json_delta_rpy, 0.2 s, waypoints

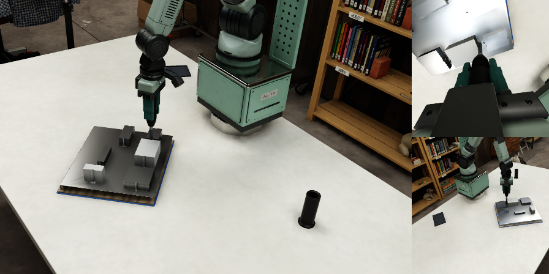R 373 10 926, 1 1 -100, -83 -56 -1, 33. Camera 1040 1032 1687, -54 -62 -57, -78 62 7

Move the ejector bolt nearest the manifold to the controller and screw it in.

{"arm": {"position": {"x": 0.4, "y": 1.0, "z": -0.7}, "rotation": {"roll": 0.1, "pitch": 0.2, "yaw": 0.0}, "grip": 0.00}}
